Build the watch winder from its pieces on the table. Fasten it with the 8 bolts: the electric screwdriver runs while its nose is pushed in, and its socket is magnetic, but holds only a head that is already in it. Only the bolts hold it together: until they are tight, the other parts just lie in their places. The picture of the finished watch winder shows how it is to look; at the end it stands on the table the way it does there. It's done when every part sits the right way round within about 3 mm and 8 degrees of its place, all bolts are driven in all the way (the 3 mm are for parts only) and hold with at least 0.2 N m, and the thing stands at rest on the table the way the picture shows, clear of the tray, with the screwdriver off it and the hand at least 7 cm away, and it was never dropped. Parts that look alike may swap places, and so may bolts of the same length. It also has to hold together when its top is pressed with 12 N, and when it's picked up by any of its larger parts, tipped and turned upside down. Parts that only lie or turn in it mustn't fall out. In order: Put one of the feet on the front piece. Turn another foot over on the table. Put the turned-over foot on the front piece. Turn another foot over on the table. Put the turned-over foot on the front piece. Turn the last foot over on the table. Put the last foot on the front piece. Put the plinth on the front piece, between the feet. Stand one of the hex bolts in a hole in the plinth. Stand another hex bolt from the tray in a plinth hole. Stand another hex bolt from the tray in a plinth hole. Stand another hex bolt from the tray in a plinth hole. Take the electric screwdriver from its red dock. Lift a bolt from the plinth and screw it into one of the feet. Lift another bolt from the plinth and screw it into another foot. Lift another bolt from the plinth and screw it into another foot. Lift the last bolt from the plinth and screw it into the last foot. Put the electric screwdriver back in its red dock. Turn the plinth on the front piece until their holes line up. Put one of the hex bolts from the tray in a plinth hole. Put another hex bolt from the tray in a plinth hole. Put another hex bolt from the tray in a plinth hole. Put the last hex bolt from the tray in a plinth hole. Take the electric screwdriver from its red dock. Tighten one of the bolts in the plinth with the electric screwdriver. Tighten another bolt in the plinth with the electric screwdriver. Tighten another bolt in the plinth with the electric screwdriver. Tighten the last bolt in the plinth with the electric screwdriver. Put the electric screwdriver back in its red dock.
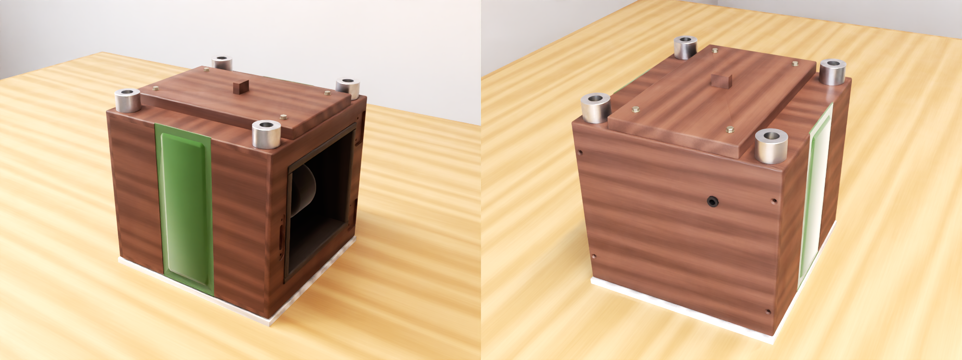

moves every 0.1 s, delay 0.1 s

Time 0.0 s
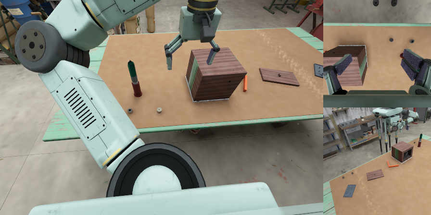C556 R520562335500600500400500491120e442538311 E495556

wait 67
E499500
E486495
E459485
E425473
E399464
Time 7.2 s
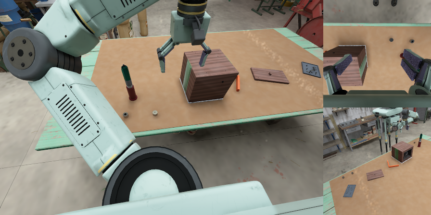C554 R511563336500600500402500482120e435538305 E490554

E390460
E402465
E432475
hold
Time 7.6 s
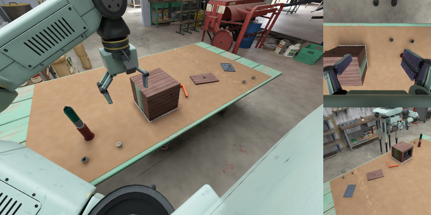C545 R465566330500600500418500442120e410541269 E465545

hold
hold
hold
hold
hold
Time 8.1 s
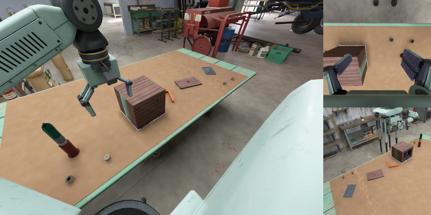C543 R457566327500600500423500436120e406542261 E460543

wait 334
E502500
E519500
E548500
E580500
E603500
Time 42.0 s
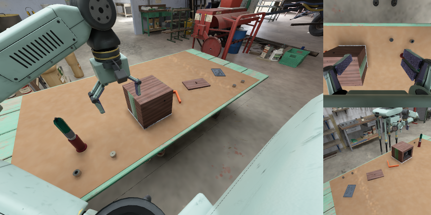C543 R468566330500600500417500444120e411542271 E466543

E606500
E589500
E557500
hold
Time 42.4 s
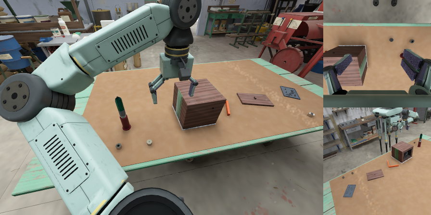C543 R512566334500600500401500483120e435542303 E490543

hold
hold
hold
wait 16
R497503500500498500500
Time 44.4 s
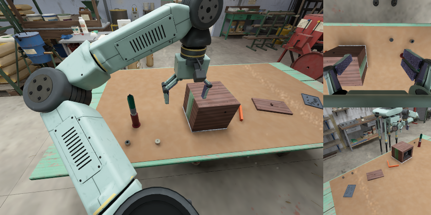C543 R519566333500600500401500490120e440542307 E494543

R493506500500495500500
R488509499500492500500
R483513499500488500500
R474521498500482500500
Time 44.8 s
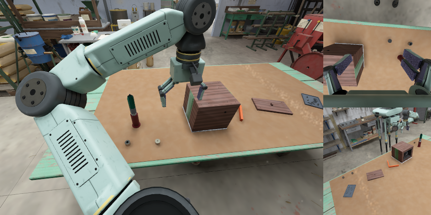C543 R515569332500600500402500480120e437543305 E494543

R466528497500476500460
R462532497500472500460
R461532497500471500460e471511463
R461533498500471500460e475498454
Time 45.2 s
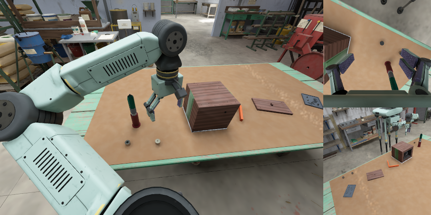C543 R500582331500600500416500446108e426548294 E494543

R461535499500472500460e479496453
R459535498500471500460
R460534499500471500460
R459534498500471500461
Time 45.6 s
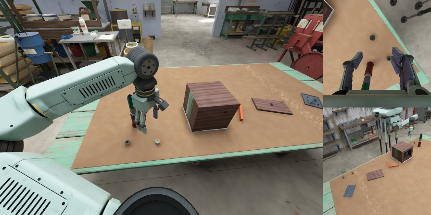C543 R483597331500600500446500416071e416550275 E494543

R459534498500472500500
R460535498500473501500
R462535499500474501500
R466534498500477500500
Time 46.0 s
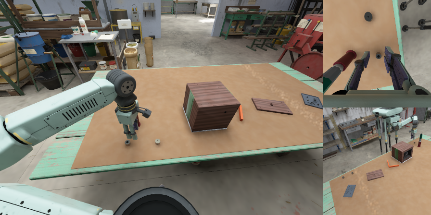C543 R466612330500600500485500401036e410556261 E494543

R471532498500480500500
R482527498500487501500
R492519499501495501500
R498512500
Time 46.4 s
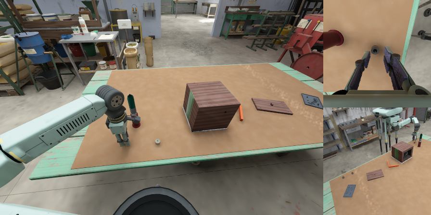C543 R456625329500600500510500400036e408562253 E494543

R500507500500499500500
R500504500
hold
hold
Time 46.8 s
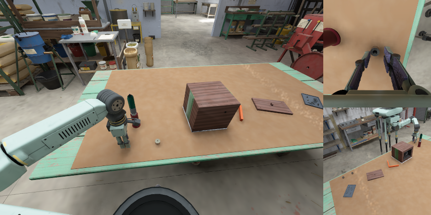C543 R455628329500600500511500401036e407563253 E494543

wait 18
R501501501
R502504503
R502507504
R501507503
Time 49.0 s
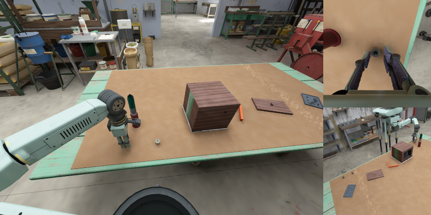C543 R456629330500600500511500401036e407564253 E494543

R500505501
R500504500
hold
R500501500
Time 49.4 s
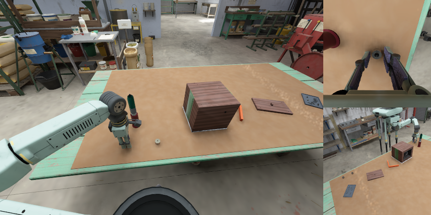C543 R456631331500600500511500401036e407565254 E494543

R500500500500500500464
hold
hold
hold
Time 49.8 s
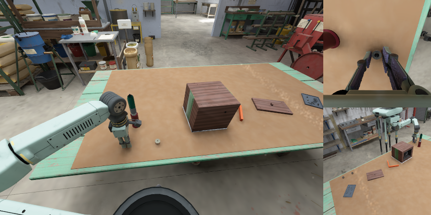C543 R456631331500600500511500401025e407565254 E494543

hold
hold
hold
hold
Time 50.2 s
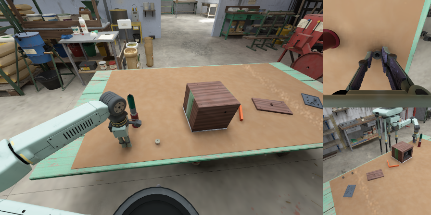C543 R456631331500600500511500401024e407565254 E494543

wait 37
R500498500
R500494500
R501489500
R504483501
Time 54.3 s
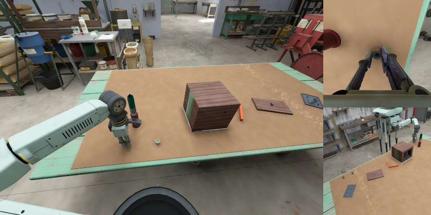C543 R456629331500600500511500401024e407564254 E494543

R513477502
R527470503
R538469506
R544470511
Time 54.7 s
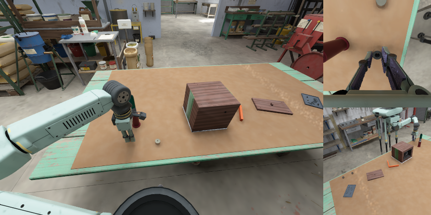C543 R464618332500600500511500401024e409559258 E494543

R545473517
R543474523
R540474528
R537476531
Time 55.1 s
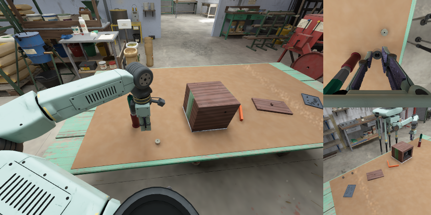C543 R483607340500600500511500401024e416550275 E494543

R534478531e525491541
R534477533e526502544
R534477534
R533479534
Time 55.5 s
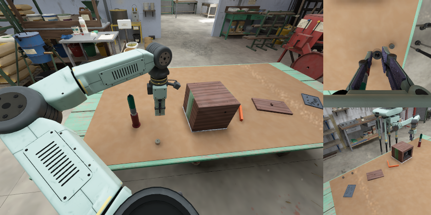C543 R498596354500600499511499401024e427546294 E494543

R533478534
R534478536
R534479537
R533479538
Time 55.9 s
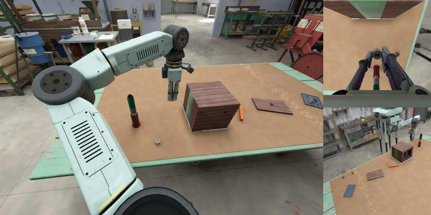C543 R514586370500600499511499401024e447542312 E494543

R533478539
R532480539
R532482538
R529487535
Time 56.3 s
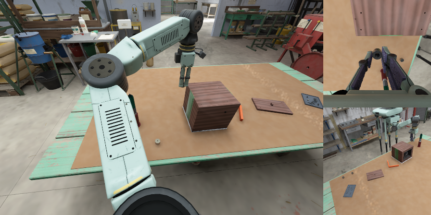C543 R526578385500600499511499401024e463540321 E494543

R523495529
R513505519
R504511509
R499510503
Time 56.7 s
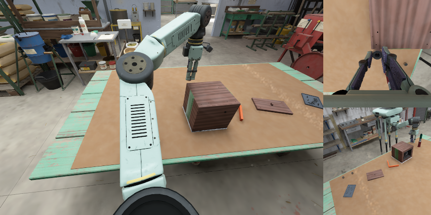C543 R535577395500600499511499401024e481541327 E494543

R498507501
R499504500
hold
hold
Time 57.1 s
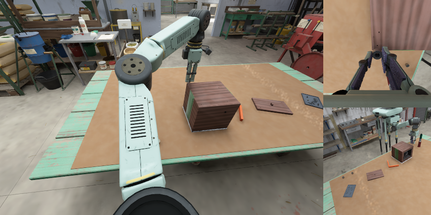C543 R535579395500600500511500401024e480542327 E494543

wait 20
R502500500
R505501500
R506502500
R505502500
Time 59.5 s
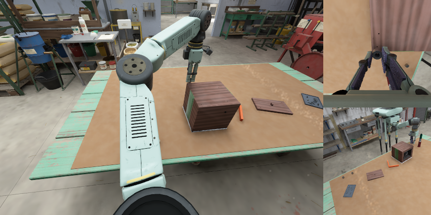C543 R536580395500600500511500401024e480543328 E494543

R505501501
R505501501
R504503501
R502504500
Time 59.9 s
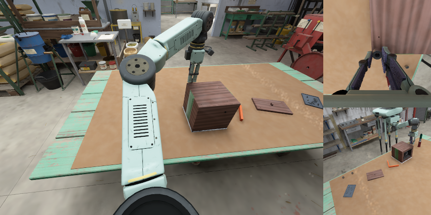C543 R538580395500600500511500401024e482543328 E494543

R501505500
R500505500
R500506500
R500506500
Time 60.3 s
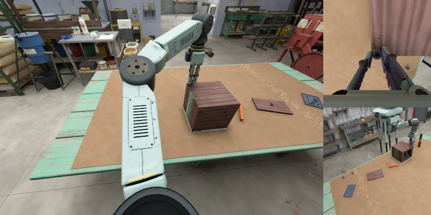C543 R538583395500600500511500401024e482544329 E494543

R500506500
R499505499
R500500500
hold
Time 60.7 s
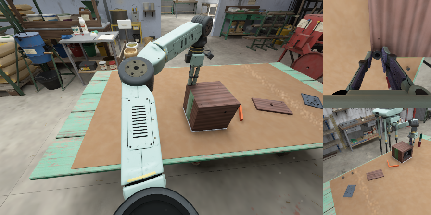C543 R538584395500600500511500401024e481545329 E494543

hold
hold
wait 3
R499500500
R499501500
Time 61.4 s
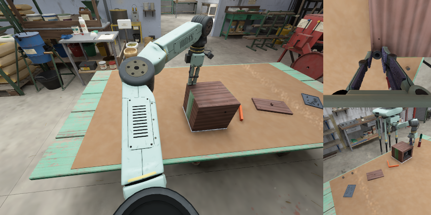C543 R538584396500600500511500401024e481545329 E494543

hold
hold
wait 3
R500501500500500500514
R500501500500500500509
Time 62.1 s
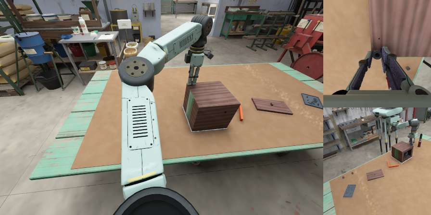C543 R538584396500600500511500401026e481545329 E494543

hold
hold
hold
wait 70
R500499500500500500505
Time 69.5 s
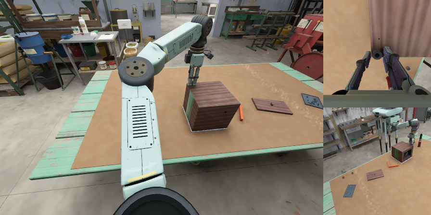C543 R538584395500600500511500401033e481545329 E494543

R500495500
R500489499
R500484499
R497481497500501501500
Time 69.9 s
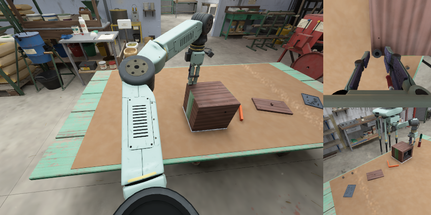C543 R538581395500600500511500401038e481544328 E494543

R485484491500501502500
R473490483500502503500
R466501475500502504500
R469512470499503505500
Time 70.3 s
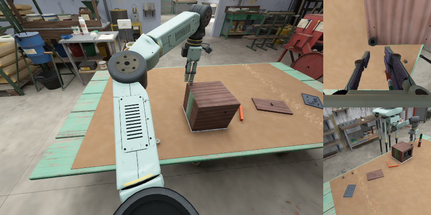C543 R530576390497600501509501400038e477540326 E494543

R472520467498503506500
R473523465498503506500
R474526463499503506500
R476527461499503506500
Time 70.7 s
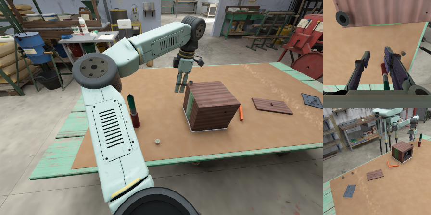C543 R517586374487599501504501400038e456539317 E494543

R478529461499503506500
R480528463499503506500
R481529463499504506500
R482529463499504507500
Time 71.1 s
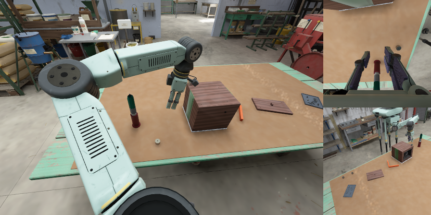C543 R509596360479598501499501400038e446540311 E494543

R482530463499503507500
R482531463499503507500
R483533463499504507500
R485533465499504506500e486515495
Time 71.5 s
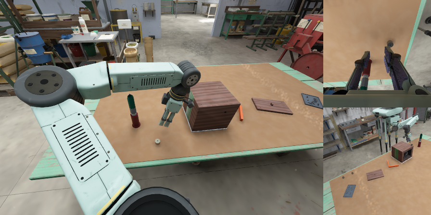C543 R501609344469595503493501400038e439541305 E494543

R487532472500503505500e487524501
R491529479500502504500
R495523487
R498516495
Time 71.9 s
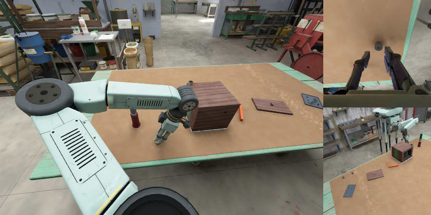C543 R496623332463593504489500401038e434548304 E494543

R500511499
R501507500
hold
R500501500
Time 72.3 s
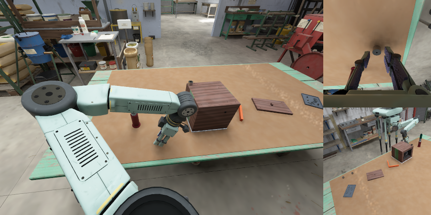C543 R496627332463593504489500401038e434550305 E494543

hold
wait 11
R500502500
R500504500
R500506500
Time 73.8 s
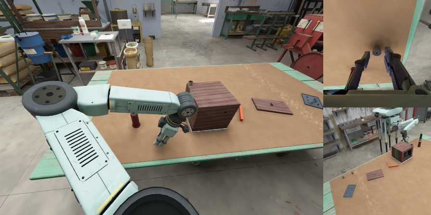C543 R496628332463593504489500401038e434550305 E494543

R500506500
R500506501
R500505501
R500505500
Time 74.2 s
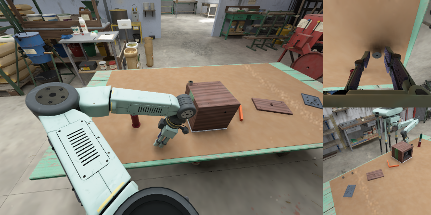C543 R496630332463593504489500401038e434551306 E494543

R500505499
R500506499
R501506500
R500500500
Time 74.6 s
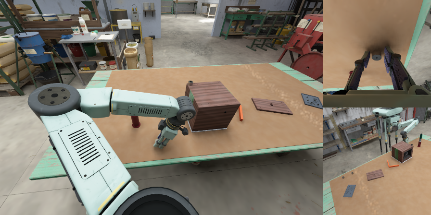C543 R496632332463593504489500401038e434553307 E494543

hold
hold
hold
hold
hold
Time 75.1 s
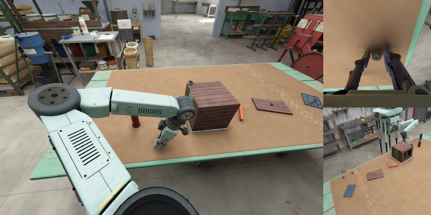C543 R496632332463593504489500401038e434552307 E494543

hold
hold
R501501501
hold
hold
R500501500
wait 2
R500501500500500500462
hold
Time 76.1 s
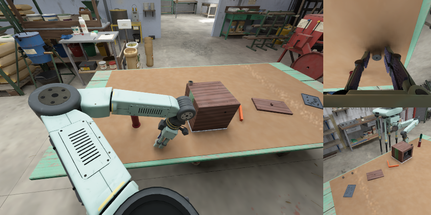C543 R496632332463593504489500401038e434552307 E494543

hold
hold
hold
hold
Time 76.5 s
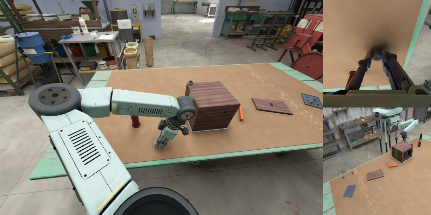C543 R496632332463593503489499401025e434552307 E494543

hold
hold
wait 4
R500499501501500499500
R500493501501500497500
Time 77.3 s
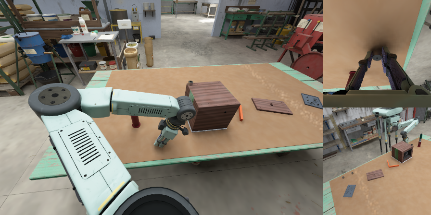C543 R496632332463593503489499401025e434552307 E494543

R499490500499500493500
R497493499498500488500
R496497500498500484500
R496499500498500482500
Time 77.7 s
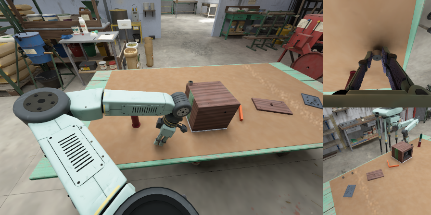C543 R496629332472596503489500401025e428554301 E494543

R497499500498500481500
R497499501498500481500
R496499501498499482500
R497500500498499482500
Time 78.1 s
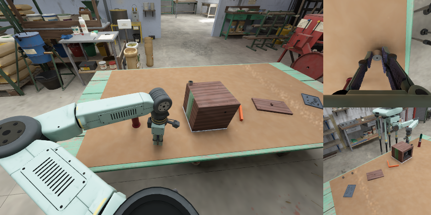C543 R494628332503600500489500401025e414567283 E494543

R497500500498500482500
R497500501499500482500
R497500501499500482500
R497500500498500482500
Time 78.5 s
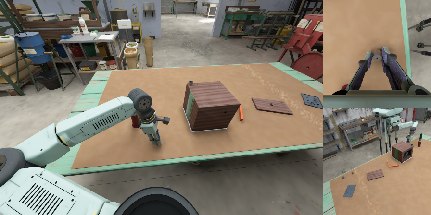C543 R493628332529596497490500401025e409580270 E494543

R496500500498500482500
R497501500498500482500
R497501501498500482500
R497502501498500482500
